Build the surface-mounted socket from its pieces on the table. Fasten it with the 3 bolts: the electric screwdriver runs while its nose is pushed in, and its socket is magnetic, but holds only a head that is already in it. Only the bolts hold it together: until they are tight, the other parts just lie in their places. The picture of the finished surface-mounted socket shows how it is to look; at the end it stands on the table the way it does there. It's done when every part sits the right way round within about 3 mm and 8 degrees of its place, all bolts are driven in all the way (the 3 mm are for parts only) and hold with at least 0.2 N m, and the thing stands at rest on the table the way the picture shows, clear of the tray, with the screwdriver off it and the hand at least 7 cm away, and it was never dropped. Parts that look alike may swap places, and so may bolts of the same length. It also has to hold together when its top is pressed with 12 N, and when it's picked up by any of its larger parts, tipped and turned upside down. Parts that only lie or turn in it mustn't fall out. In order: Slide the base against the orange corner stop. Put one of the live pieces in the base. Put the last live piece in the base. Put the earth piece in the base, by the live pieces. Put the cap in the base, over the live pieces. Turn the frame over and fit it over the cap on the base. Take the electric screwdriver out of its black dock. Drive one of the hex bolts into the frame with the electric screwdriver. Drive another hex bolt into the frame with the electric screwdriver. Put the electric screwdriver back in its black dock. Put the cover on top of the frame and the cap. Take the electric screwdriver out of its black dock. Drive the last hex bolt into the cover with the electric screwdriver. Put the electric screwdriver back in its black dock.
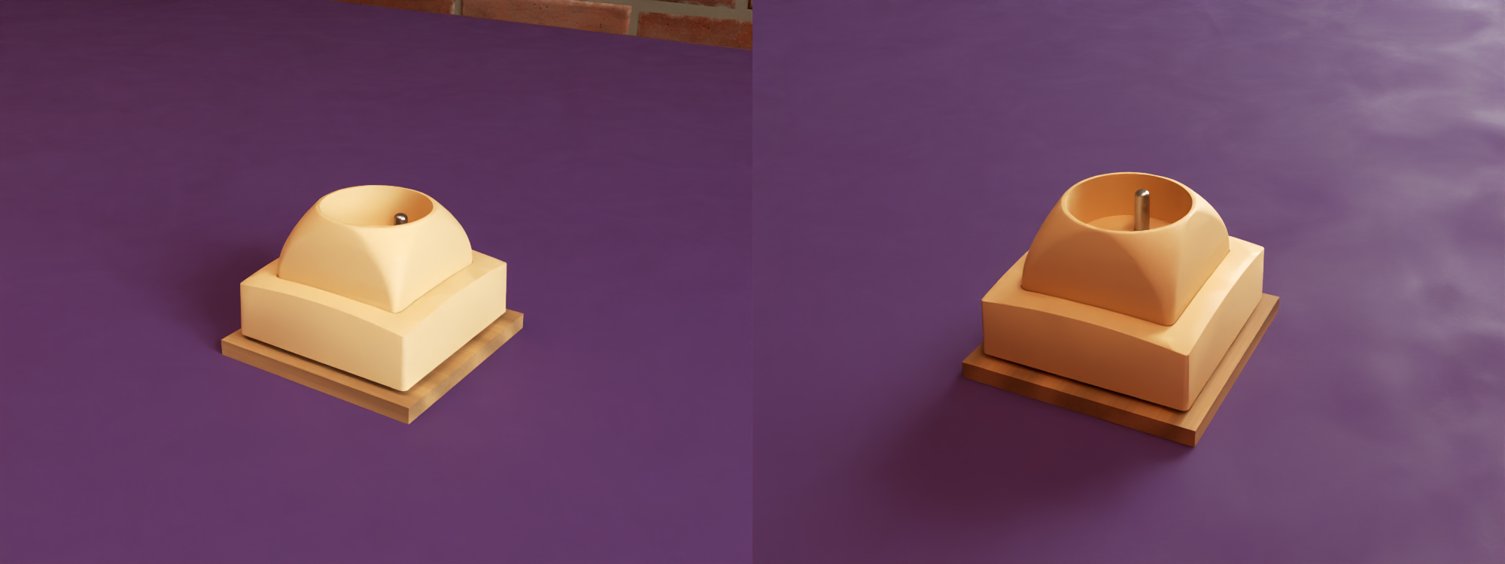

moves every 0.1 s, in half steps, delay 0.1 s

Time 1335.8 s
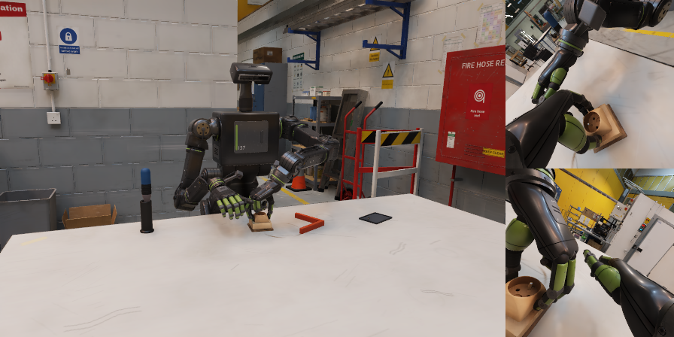C511 R488605551534587463527454416000t565596580i523581605m505584611r486579606l469568591e427614642 L507607568500600502597499524042t515483624i524425625m507425625r490459563l479461557e577554629

L503498501498502501500r500500501l500500501
L503500503500500500500t500494500i500503500m500503500
L504502505500492500500t500493500i500501500m500501500r500500499l500500499
L501500504i499503500m500503500r500500498
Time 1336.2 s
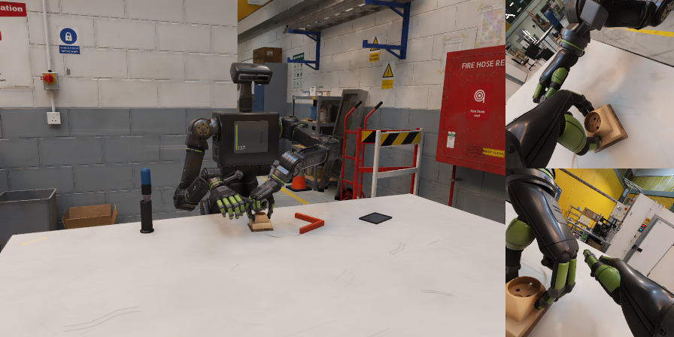C511 R488605551534586463527454416000t565596580i523581605m505584611r486579606l469568591e427614642 L508607569500600502596499526041t515482624i524426625m507426625r490459564l479461557e578554630

L500498504500500500500t501496500
L496498501500504500500i500502500
L498498501500506500500t501497500m500502500
Lr500500501
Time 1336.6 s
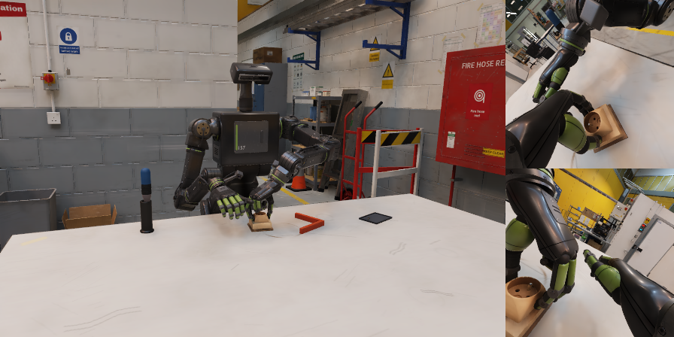C511 R488605551534587463527454416000t565596580i523581605m505584611r486579606l469568591e427614642 L507607568500600502597499525042t515483625i524426625m507426625r490459562l478461556e577554630

L503500501500500500500l501500501
L503500501500498500500
Lt500497500i500499500m499499500r499500501
Li500501500m499502500l500500501
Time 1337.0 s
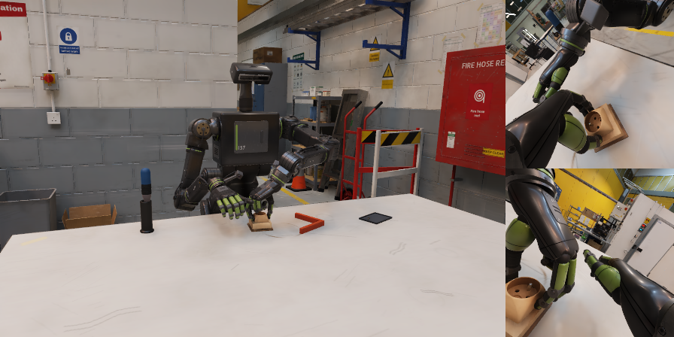C511 R488605551534586463527454416000t565596580i523581605m505584611r486579606l469568591e427614642 L507607568500600502597499525043t515483625i524425626m506425626r490460564l479461558e577554630

hold
Li500500499m500500499r500500501
Lt500499499i500498500m500498499
Lt500504499i500494500m500493499r500500501l500500501
Lt500508499i500490500m500491500r500500501
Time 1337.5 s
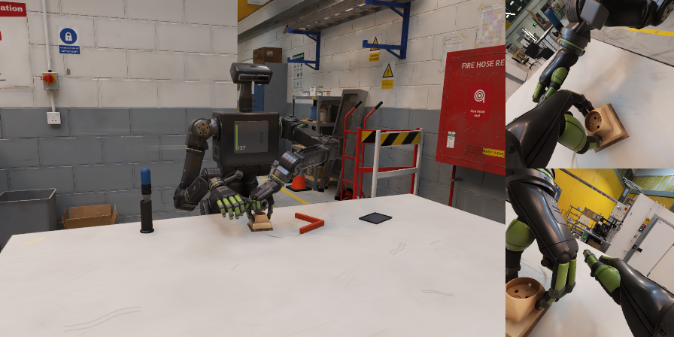C511 R488605551534586463527454416000t565596580i523581605m505584611r486579606l469568591e427614642 L508607568500600502597499525047t515485624i524423625m506423625r490460565l478461558e577554630

Lt500508500i500491500m500491500r500500501
Lr500500501l500500501
hold
hold
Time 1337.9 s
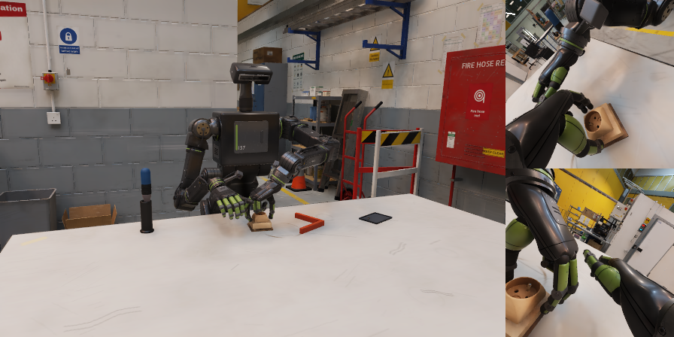C511 R488605551534586463527454416000t565596580i523581605m505584611r486579606l469568591e427614642 L507607568500600502597499525064t515493624i524414625m506414625r490460566l478461560e577554630

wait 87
Lt500495500i500504500m500503500
Lt500494500i500505500m500505500
Lt500494500i500505500
Lt500496500i500504500m500505500
Lt500498500i500501500m500501500
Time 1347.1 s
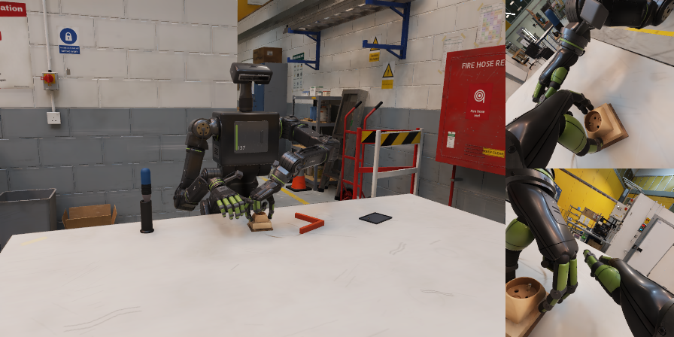C511 R488605551534586463527454416000t565596580i523581605m505584611r486579606l469568591e427614642 L507607568500600502597499525053t515487624i524419625m506418625r490460566l478461560e577554630

Lt500496500i499502500m500502500r500500498l501500498
Lt500496500i499502500r500500497
Li500503500m500502500r500500497l501500497
Lt500497500i500503500m500502500r500500497
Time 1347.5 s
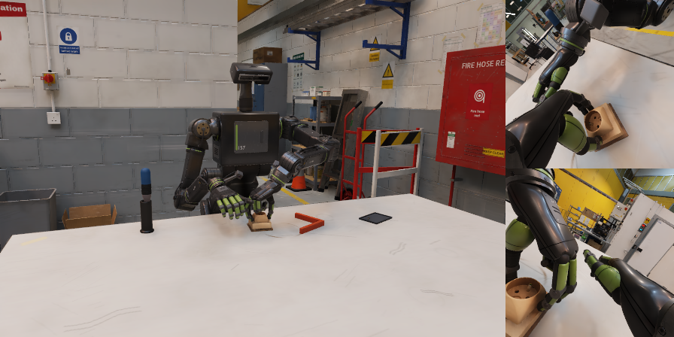C511 R488605551534586463527454416000t565596580i523581605m505584611r486579606l469568591e427614642 L508607568500600502597499525047t515484624i523422625m506421625r490460564l479461558e577554630

Lt500497500m500503500r500499498l500500498
Lt500496500i500503500r500499498l500499498
hold
Lm500502500
Lt500495499i500503499m500503499
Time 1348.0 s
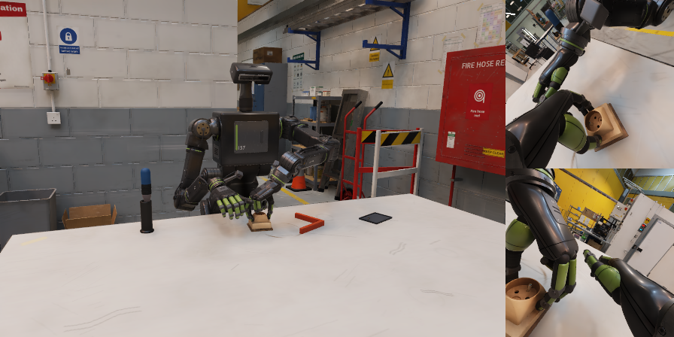C511 R488605551534586463527454416000t565596580i523581605m505584611r486579606l469568591e427614642 L507607568500600502597499525043t515482625i524424626m506423625r490459561l479460555e577554630

hold
hold
L501500502500498500500i500502500m500502500
L501498502500496500500
L501498502500494500500
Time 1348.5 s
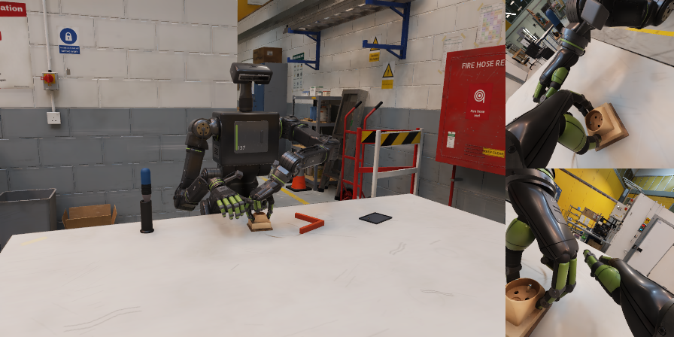C511 R488605551534586463527454416000t565596580i523581605m505584611r486579606l469568591e427614642 L507607568500600502597499526041t515481624i524426625m506424625r490459561l479460555e578554630

L501498504498500501500
L501500504498506501500
L500500504500508500500e495496498
L498500505500508500500
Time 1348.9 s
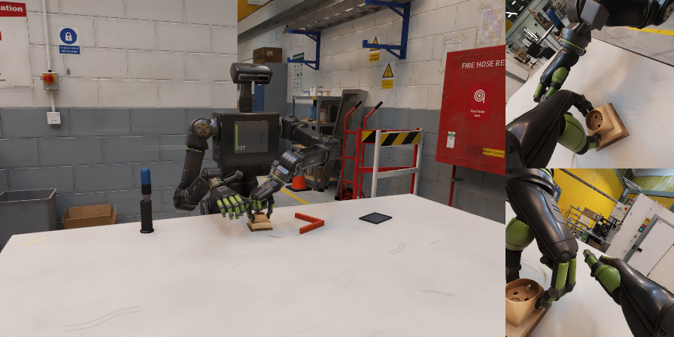C511 R488605551534586463527454416000t565596580i523581605m505584611r486579606l469568591e427614642 L507607568500600502597500525041t514481624i524425625m506425625r490459561l479460555e578553630

L499498503500500500500
L498498501
L502498499500500500500
Lt501497500
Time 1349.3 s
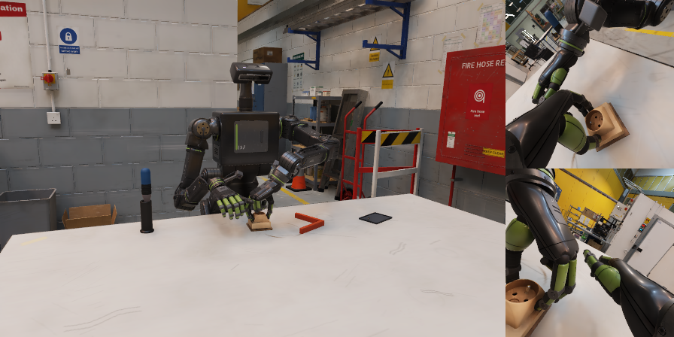C511 R488605551534586463527454416000t565596580i523581605m505584611r486579606l469568591e427613642 L507607568500600502597499524041t514481624i524425625m506425625r490459561l479460555e577553629

L503500503500496500500r500500501l500500501
L503498503500490500500
L501498504t500498500
L499498503498502501500i500501500r500500501l501501501
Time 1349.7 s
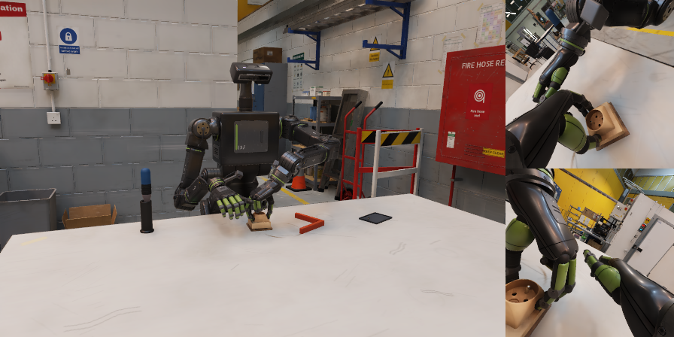C511 R488605551534586463527454416000t565596580i523581605m505584611r486579606l469568591e427613642 L507607569500600502596499527041t515481624i524425625m506425625r490459562l478460556e578553630

L499500503500506500500t500499500
L498500501500506500500m500500501r500501501
L500500500500502500500r500501501l500500501
L503498501500498500500
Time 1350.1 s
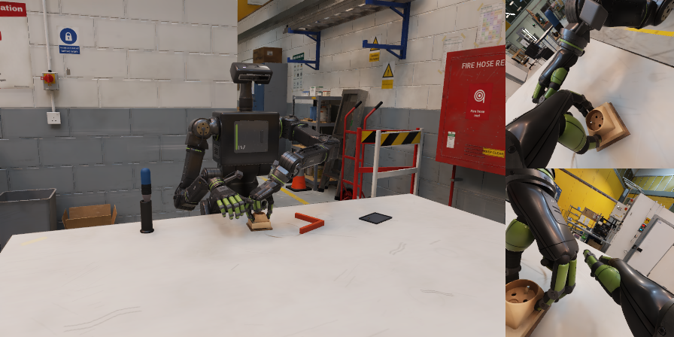C511 R488605551534586463527454416000t565596580i523581605m505584611r486579606l469568591e427613642 L507607568500600502597499524042t515482624i524425625m506425625r490459563l479461557e577553629

L503498503r500500501
Li499500500
Li500501500l500500501
Li500501500r500500501
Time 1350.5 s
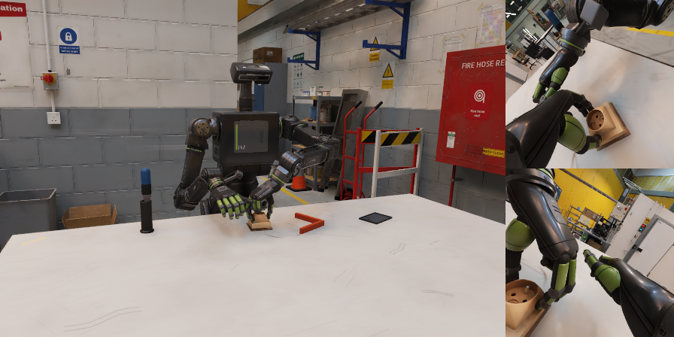C511 R488605551534586463527454416000t565596580i523581605m505584611r486579606l469568591e427613642 L507607569500600502597499525042t515482624i524425625m506424626r490460564l479461558e578553630

Lt500499500i500501500
Lt500501500i500498500m501498499
Lt500506500i500493500m501494500r500500501l501500501
Lt500510500i500490500m500490500
Lr500500501
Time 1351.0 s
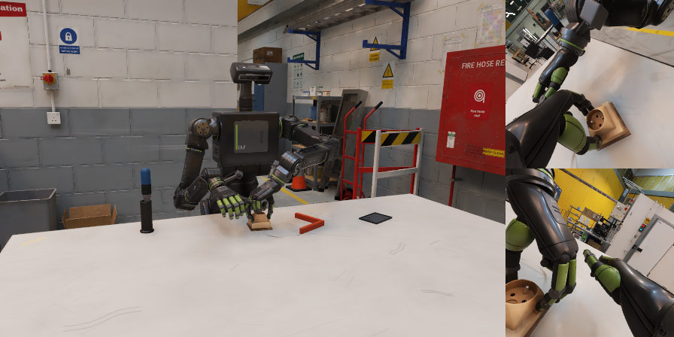C511 R488605551534587463527454416000t565596580i523581605m505584611r486579606l469568591e427613642 L507607569500600502597499525054t514487624i524418625m507418626r490460565l479461559e578553630

Li500495500
hold
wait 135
L500498504
L498498507
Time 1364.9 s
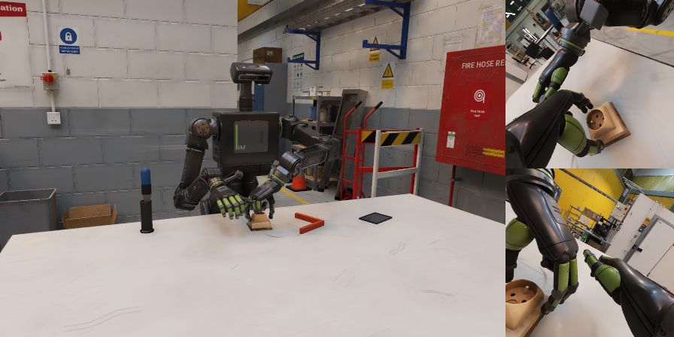C511 R488605551534586463527454416000t565596580i523581605m505584611r486579606l469568591e427613642 L507607569500600502597499525063t514492624i524414625m506414626r490460566l479461559e578553630

L497500510
L497500514
L497498516
L496498512
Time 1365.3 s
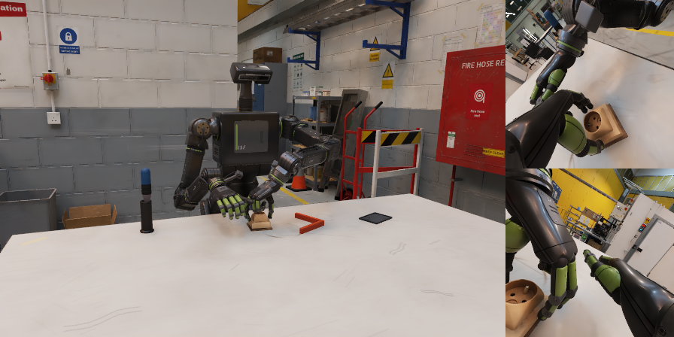C511 R488605551534586463527454416000t565596580i523581605m505584611r486579606l469568591e427613642 L507607571500600502597499525063t515492624i524414625m506414626r490460566l479461559e579553630

L494498507
L495498504
L496498501
L496498501
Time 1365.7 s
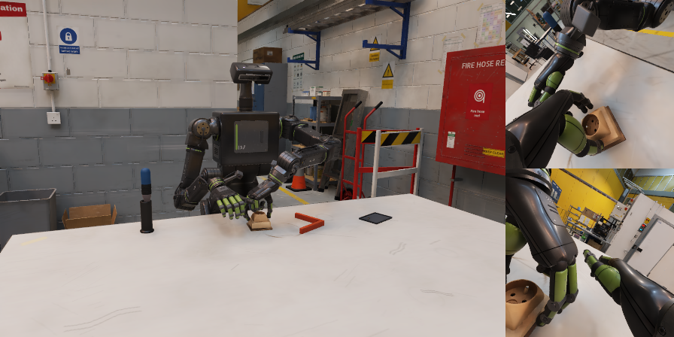C511 R488605551534586463527454416000t565596580i523581605m505584611r486579606l469568591e427613642 L505607571500600502597499525063t515492624i524414625m506414626r490460566l479461559e579553630

hold
L497498503
L499498503
L505498502
